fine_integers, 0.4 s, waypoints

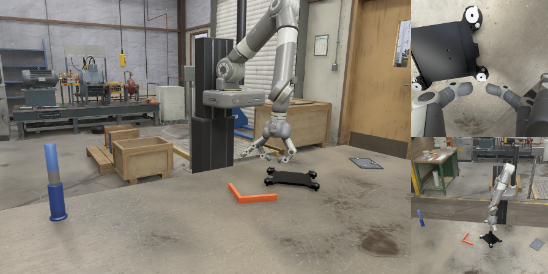R 473 -78 57, -4 -2 -100, -85 -52 4, 25, tips 0 -25 158, 30 125 157, 0 23 161, -30 124 157. Base. Camera 1328 -952 426, -83 52 -22, 53 85 0
47319,-7753,5678,27079,-15213,-389,2464,0,-2527,15807,3034,12454,15707,0,2268,16056,-3034,12444,15718,0,0,0

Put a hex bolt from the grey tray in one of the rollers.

48647,3052,8117,29739,-9063,-293,1135,0,-1845,15809,3034,12431,15728,0,1497,16065,-3034,12464,15673,2,0,4
